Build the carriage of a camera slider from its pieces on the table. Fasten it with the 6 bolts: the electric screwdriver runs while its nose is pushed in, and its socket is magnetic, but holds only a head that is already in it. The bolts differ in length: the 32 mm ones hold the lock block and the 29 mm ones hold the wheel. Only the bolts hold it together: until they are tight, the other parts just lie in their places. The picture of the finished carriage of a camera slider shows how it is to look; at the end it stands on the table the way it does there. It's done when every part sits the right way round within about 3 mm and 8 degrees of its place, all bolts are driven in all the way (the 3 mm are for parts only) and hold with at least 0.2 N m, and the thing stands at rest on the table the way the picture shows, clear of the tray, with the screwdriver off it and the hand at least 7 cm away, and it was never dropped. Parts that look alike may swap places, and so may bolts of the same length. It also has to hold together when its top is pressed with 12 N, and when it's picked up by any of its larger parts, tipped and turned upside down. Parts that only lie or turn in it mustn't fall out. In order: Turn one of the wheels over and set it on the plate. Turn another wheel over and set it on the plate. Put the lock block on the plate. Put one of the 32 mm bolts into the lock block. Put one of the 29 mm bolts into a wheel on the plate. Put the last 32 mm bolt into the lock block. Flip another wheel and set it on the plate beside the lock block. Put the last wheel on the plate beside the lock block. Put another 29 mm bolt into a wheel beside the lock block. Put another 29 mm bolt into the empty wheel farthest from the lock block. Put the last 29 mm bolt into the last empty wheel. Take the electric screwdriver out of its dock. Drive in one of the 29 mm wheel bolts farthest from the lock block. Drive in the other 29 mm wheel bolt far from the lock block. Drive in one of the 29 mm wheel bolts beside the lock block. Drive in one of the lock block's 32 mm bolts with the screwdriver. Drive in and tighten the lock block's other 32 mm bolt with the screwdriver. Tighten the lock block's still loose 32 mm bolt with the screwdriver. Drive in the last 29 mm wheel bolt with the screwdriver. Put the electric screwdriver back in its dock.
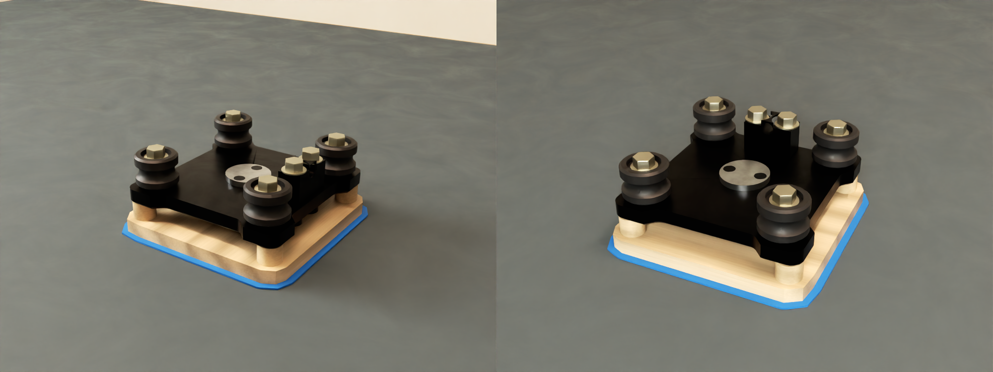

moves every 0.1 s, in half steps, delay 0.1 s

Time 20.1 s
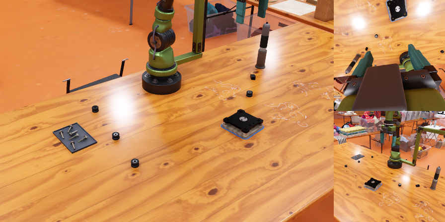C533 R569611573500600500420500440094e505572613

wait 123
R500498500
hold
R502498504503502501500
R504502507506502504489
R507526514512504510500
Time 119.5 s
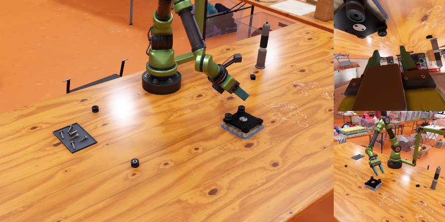C533 R571677568561572533452500588060e500579588

R538494570488476520506
R536496569488476520500
R532498571486478521507
R531500574485478519500
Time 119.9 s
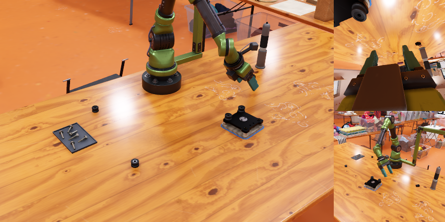C533 R578676581544583534439500579073e506576597

R531504574484476517505
R530506572484476517500
R527506574484478517500
R525508575483478515500
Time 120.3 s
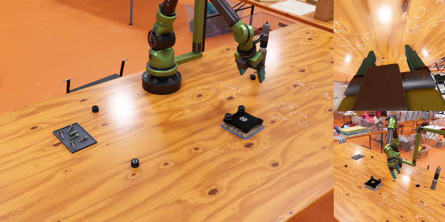C533 R585677600525592529424500565078e512576602

R523510576482478514500
R520514575480478514500
R519518573480476514505
R516520575480476513500
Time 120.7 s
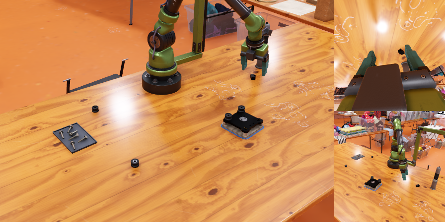C533 R589680615512597519415500553078e520578607

R512522577479478511500
R512526572480480510500
R510532564482480509504
R507530548487484505497
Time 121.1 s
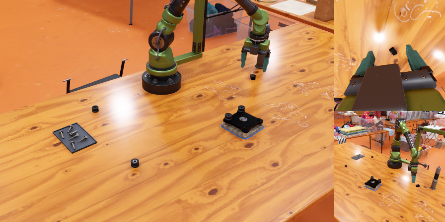C533 R592686631502600505408499538083e531581614

R505526531492490502500
R503516514496496502500
R500508504
R500504500500500500500
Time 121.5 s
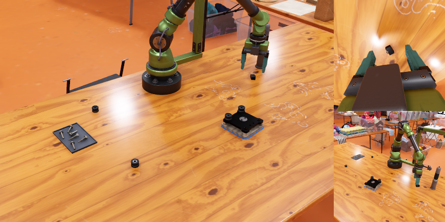C533 R592690635500600501406500534080e535584617

hold
R500500500
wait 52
R500498500
R500494500
R501482497498498501503
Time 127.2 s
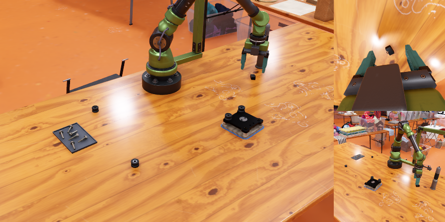C533 R592689635500600501406500534080e534583617

R500462496494494501500
R501438493490490503495
R503418489488488504500
R503410489487486505489
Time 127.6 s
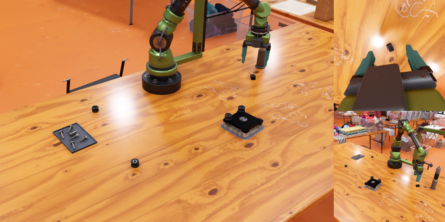C533 R592677633499600495404500527083e529580618

R503410487484486504500
R503422485482484505488
R505442484480482506500
R506464481477478503496
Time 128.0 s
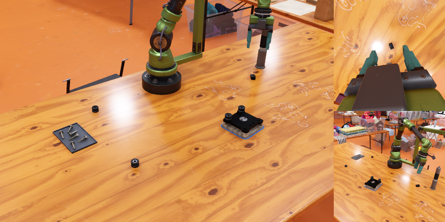C533 R593659630497598479401500513064e525578621

R508484480474476502500
R510506479474476502500
R511526478476476501500
R509544478475476499496
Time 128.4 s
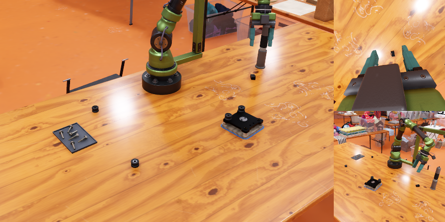C533 R595660625501593463400500497064e527579623

R508560480474476498500e525512505
R509574482476478497500e535518498
R507584483480480497500
R507586487485484497500e544528502
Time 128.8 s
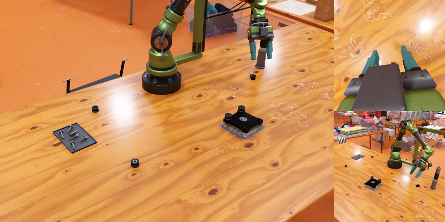C533 R597678621511584447402499479060e534583624

R504580491489488497500
R502570495492492497500e544532493
R502562499
R502552499
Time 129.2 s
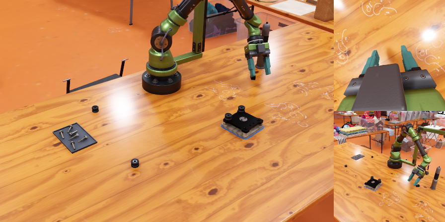C533 R598692620515581443403500474060e544590623

R500540500
R500526500
R500514500
hold
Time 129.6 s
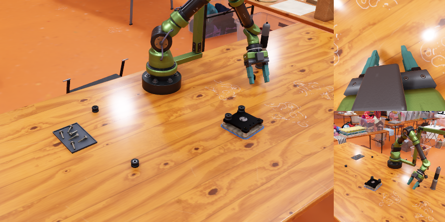C533 R598698620515581443403500474060e547593624

hold
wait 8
R500502500
hold
hold
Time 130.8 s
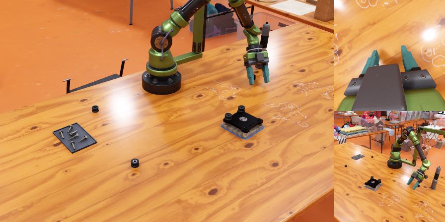C533 R598699620515581443403500474060e547594624

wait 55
R500498500
R500496500
R501494502503498501500
R501486502504496500500
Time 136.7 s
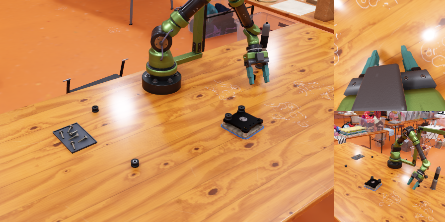C533 R598698620515582444404500473060e547593623

R501482506508492503503
R503486510514486506500
R505490513520480508497
R504496516522476509500
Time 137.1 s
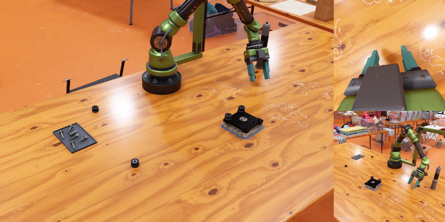C533 R599695622517587454407499464063e543589619

R502498517526476511492
R502500517525476514500
R503498519524474512500
R500500518523474515500
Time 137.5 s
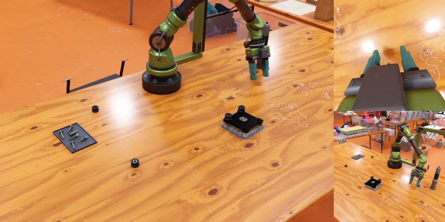C533 R599694626515596477417500444055e540588611

R499500516523474518496e502512452
R499500516523474518500
R499498516523476518500
R497498517521476519500
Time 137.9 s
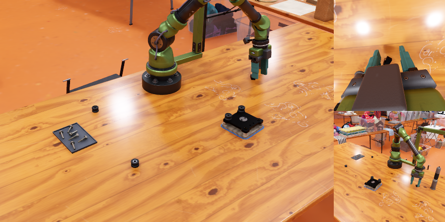C533 R599694630505600496429500429051e541591602

R497500515517474520500
R496500513518474522500
R496498513518474522497
R497498515516474523500
